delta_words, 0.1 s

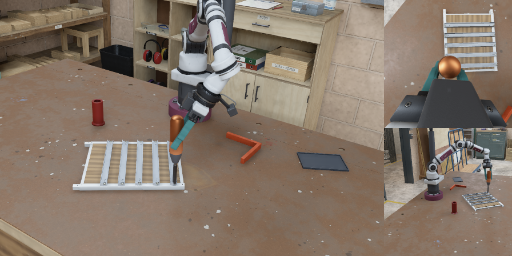R -11 533 955, -46 89 2, 3 0 100, 36. Camera 690, 3 46 89, 100 -6 0

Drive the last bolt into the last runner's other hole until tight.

R down 3 tipaway 0 close 10
